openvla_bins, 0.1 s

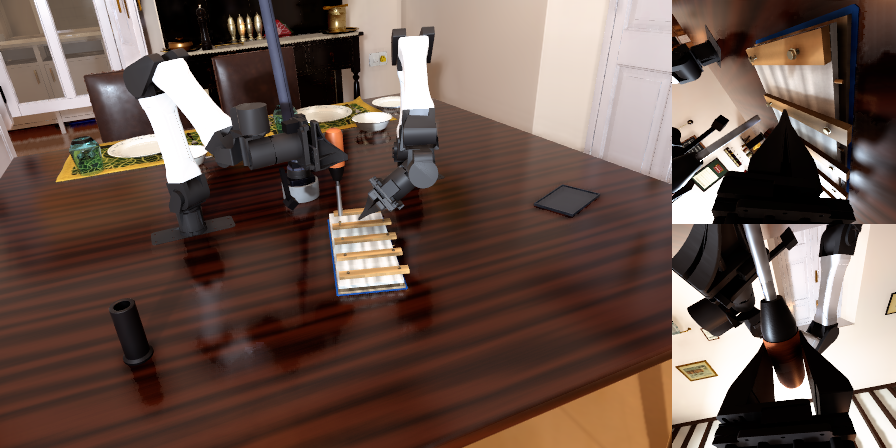R 5 -145 1034, 89 -27 36, -44 -38 81, 37. L 61 -17 1113, -74 63 24, 63 77 -9, 0. Camera 542, -7 -88 -46

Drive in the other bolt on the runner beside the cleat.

127 130 131 129 126 128 92 128 128 128 128 128 128 1
